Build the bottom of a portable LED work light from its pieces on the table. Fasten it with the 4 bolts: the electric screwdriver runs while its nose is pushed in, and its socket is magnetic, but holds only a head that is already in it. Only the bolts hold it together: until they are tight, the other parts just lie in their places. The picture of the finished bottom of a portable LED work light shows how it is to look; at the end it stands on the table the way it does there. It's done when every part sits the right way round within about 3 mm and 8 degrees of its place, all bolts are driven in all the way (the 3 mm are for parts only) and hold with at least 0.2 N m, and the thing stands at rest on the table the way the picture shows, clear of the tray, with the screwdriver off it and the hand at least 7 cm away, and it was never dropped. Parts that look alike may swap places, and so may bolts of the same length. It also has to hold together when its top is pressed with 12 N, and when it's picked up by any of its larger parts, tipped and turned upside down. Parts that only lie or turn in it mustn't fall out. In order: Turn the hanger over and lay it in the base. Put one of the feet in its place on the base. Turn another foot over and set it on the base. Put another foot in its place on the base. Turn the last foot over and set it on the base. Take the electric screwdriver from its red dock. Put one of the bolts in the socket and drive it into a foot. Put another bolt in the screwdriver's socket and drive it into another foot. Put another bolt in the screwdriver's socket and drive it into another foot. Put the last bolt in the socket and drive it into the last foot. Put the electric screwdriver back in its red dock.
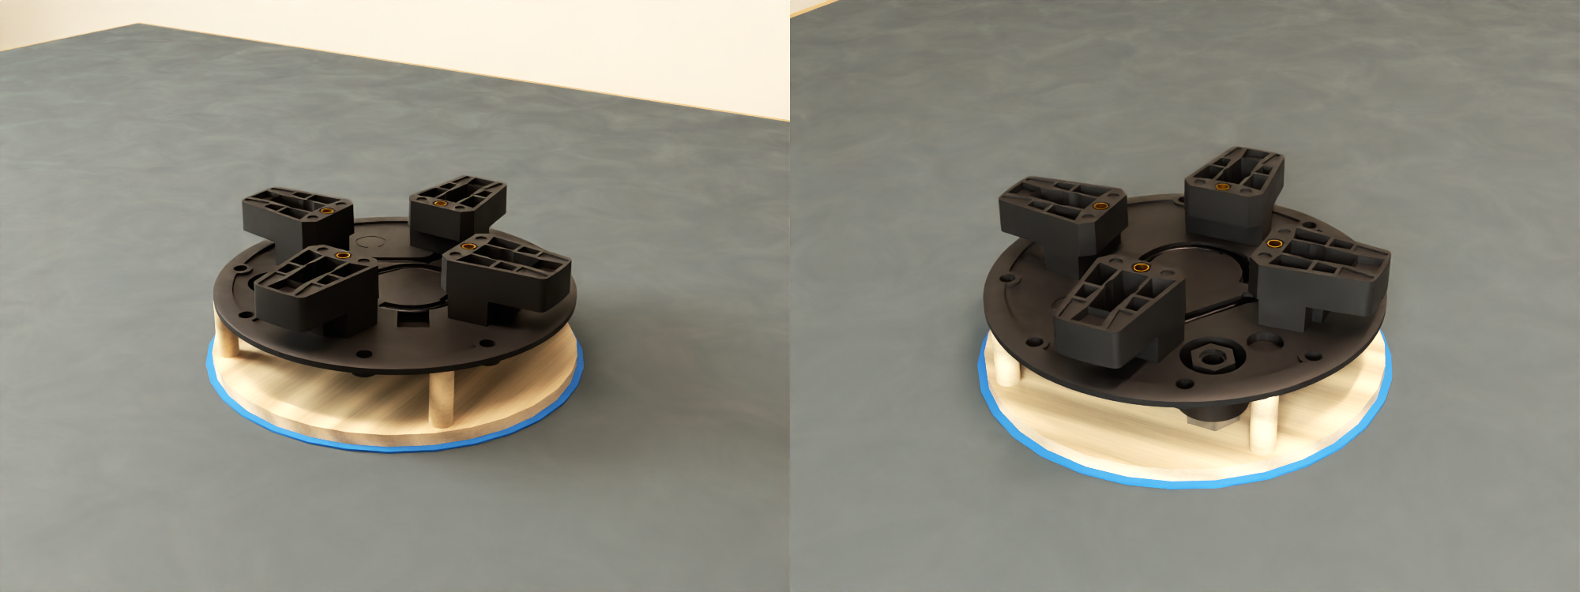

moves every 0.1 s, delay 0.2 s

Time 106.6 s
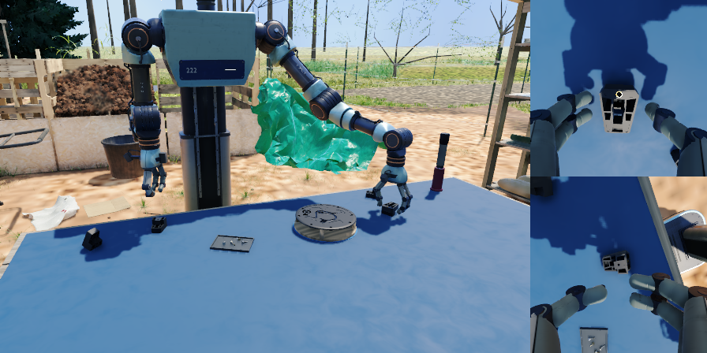C519 R416603517500600503509497600023t500479629i512519630m488519631e390565586 L609626542500600500433500574061t500540646i512461647m488461646e558544602

Lt500487500i500513500m500512500
Lt500498499i500502499m500501500
Lt500491497i500507498m500506499
Lt500483493i500514495m500511496
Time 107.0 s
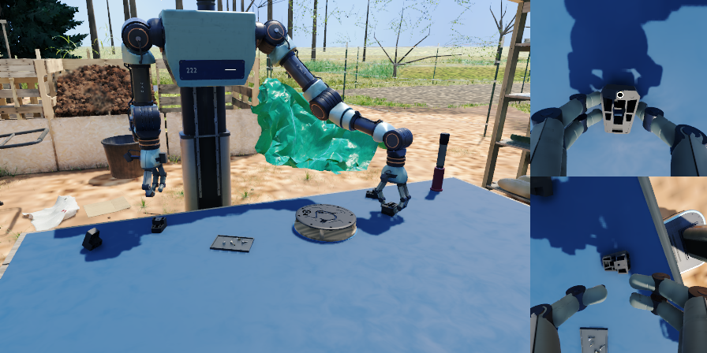C519 R416603517500600503509497600023t500479629i512519630m488519631e390565586 L609626542500600500433500574034t500526646i512474647m488475647e558544601

Lt500476490i500520493m500518494
Li500520493
Lt500477491i500521493
hold
hold
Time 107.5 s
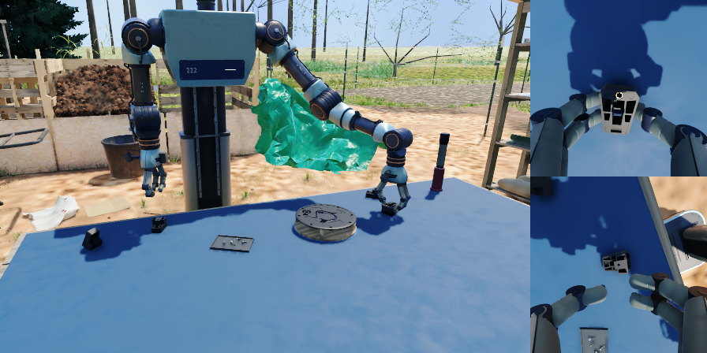C519 R416603517500600503509497600023t500479629i512519630m488519631e390565586 L609626542500600500433500574031t500524644i512474646m488476646e558544601

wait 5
Lt500478492
hold
L499497501
L498490501
R499499500500499500500 L496482500
L488478495500502500500
R499499500500499500500 L478479489501504501500
